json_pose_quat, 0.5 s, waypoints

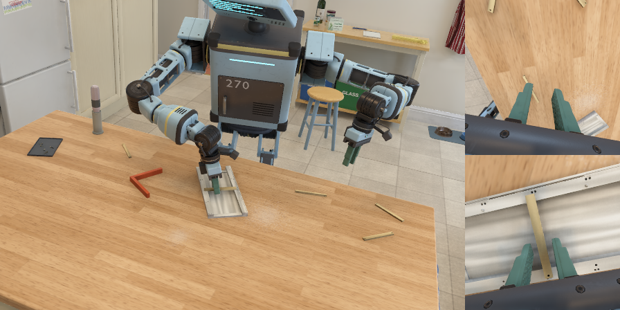R 456 -60 785, -7 19 -98, 94 34 0, 30. L 423 385 952, 8 -14 -99, 81 -57 14, 30. Base. Camera 1777 118 1665, -87 -9 -48, -14 99 8
{"right": {"position": [0.456, -0.060, 0.785], "rotation": [0.082, -0.570, -0.816, -0.059], "gripper": 0.030}, "left": {"position": [0.423, 0.385, 0.952], "rotation": [0.078, 0.886, 0.457, 0.003], "gripper": 0.030}, "base": [0.000, 0.000, 0.000]}

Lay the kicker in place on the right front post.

{"right": {"position": [0.457, -0.056, 0.810], "rotation": [0.075, -0.565, -0.819, -0.074]}, "left": {"position": [0.417, 0.379, 0.939], "rotation": [0.070, 0.870, 0.487, 0.001]}}
